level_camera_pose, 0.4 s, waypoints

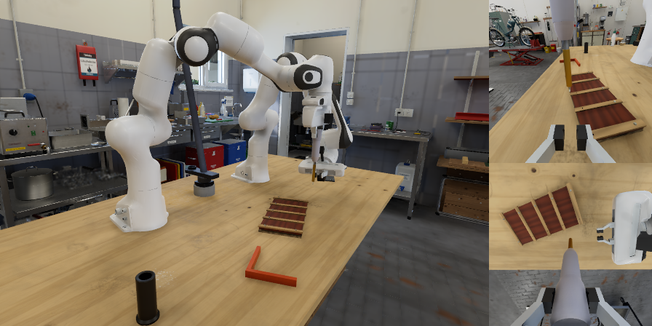R 285 144 1101, 2 100 0, 59 -1 81, 34. L 327 333 1189, -44 20 -88, -89 6 46, 14. Camera 464, 1 23 97, 100 -2 0
R571536525502600500559499581034 L582583547456520412411506546014

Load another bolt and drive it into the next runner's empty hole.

R557541499501600499559500581025 L593581573460548422425531558014
